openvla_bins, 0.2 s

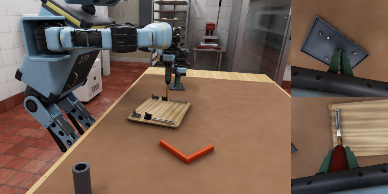R 114 -99 1098, -2 94 34, -23 33 -92, 30. L 200 -76 1401, -9 94 32, 37 33 -87, 7. Base. Camera 426, 2 -94 -35

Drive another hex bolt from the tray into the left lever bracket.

128 128 128 128 128 128 1 128 128 128 128 128 128 20 128 128 128
